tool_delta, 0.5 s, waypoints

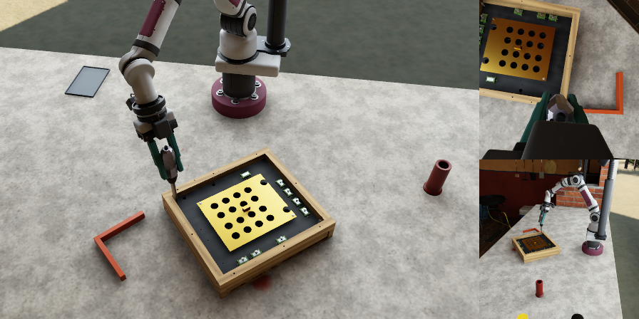R -153 800 709, 21 94 -28, -81 1 -59, 29. Camera 966, 0 73 68, 100 0 0

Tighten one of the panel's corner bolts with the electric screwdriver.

R497500503500498500471
